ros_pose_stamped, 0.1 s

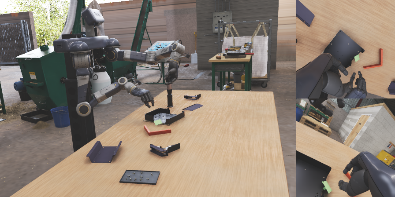R 492 -115 125, 47 -5 -88, 82 -34 46, 9, tips 15 30 124, 15 64 125, 7 44 74, -10 41 66, -21 39 60. L 568 -17 260, -42 -80 -43, -19 -38 90, 9, tips 15 -29 125, 15 -64 125, 6 -44 74, -10 -40 66, -21 -39 59. Base. Camera 1126 -1709 580, -37 90 -23, 93 36 -6
right_pose: {position: {x: 0.4920, y: -0.1154, z: 0.1250}, orientation: {x: 0.796, y: 0.554, z: 0.184, w: 0.159}}
right_gripper: {position: 0.0095}
right_thumb: {thumb_x: 0.0155, thumb_y: 0.0295, thumb_z: 0.1240}
right_index: {index_x: 0.0150, index_y: 0.0643, index_z: 0.1253}
right_middle: {middle_x: 0.0066, middle_y: 0.0437, middle_z: 0.0742}
right_ring: {ring_x: -0.0098, ring_y: 0.0406, ring_z: 0.0660}
right_little: {little_x: -0.0211, little_y: 0.0391, little_z: 0.0597}
left_pose: {position: {x: 0.5679, y: -0.0168, z: 0.2605}, orientation: {x: 0.822, y: -0.198, z: -0.130, w: 0.518}}
left_gripper: {position: 0.0095}
left_thumb: {thumb_x: 0.0150, thumb_y: -0.0294, thumb_z: 0.1246}
left_index: {index_x: 0.0151, index_y: -0.0638, index_z: 0.1254}
left_middle: {middle_x: 0.0064, middle_y: -0.0439, middle_z: 0.0744}
left_ring: {ring_x: -0.0099, ring_y: -0.0404, ring_z: 0.0660}
left_little: {little_x: -0.0209, little_y: -0.0392, little_z: 0.0593}
base: {forward: 0.0000, left: 0.0000, turn_left: 0.000}

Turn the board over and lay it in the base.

right_pose: {position: {x: 0.4910, y: -0.1156, z: 0.1160}, orientation: {x: 0.803, y: 0.529, z: 0.213, w: 0.172}}
right_gripper: {position: 0.0099}
right_index: {index_x: 0.0148, index_y: 0.0646, index_z: 0.1253}
right_middle: {middle_x: 0.0066, middle_y: 0.0440, middle_z: 0.0738}
right_ring: {ring_x: -0.0099, ring_y: 0.0408, ring_z: 0.0654}
right_little: {little_x: -0.0206, little_y: 0.0392, little_z: 0.0589}
left_pose: {position: {x: 0.5681, y: -0.0171, z: 0.2607}, orientation: {x: 0.822, y: -0.198, z: -0.130, w: 0.518}}
left_gripper: {position: 0.0094}
left_thumb: {thumb_x: 0.0151, thumb_y: -0.0291, thumb_z: 0.1247}
left_index: {index_x: 0.0148, index_y: -0.0643, index_z: 0.1254}
left_middle: {middle_x: 0.0063, middle_y: -0.0431, middle_z: 0.0737}
left_ring: {ring_x: -0.0099, ring_y: -0.0402, ring_z: 0.0659}
left_little: {little_x: -0.0207, little_y: -0.0392, little_z: 0.0593}
